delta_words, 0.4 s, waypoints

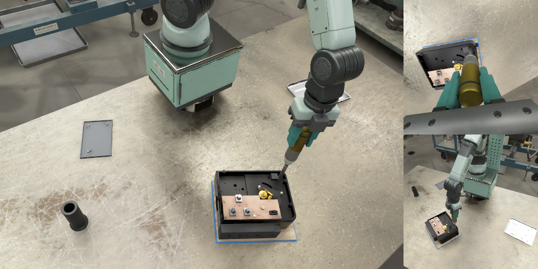R 290 587 442, 0 100 -8, 100 1 6, 33. Camera 829, 6 80 60, 100 -8 0

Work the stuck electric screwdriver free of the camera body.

R right 0 tipaway 0 close 33
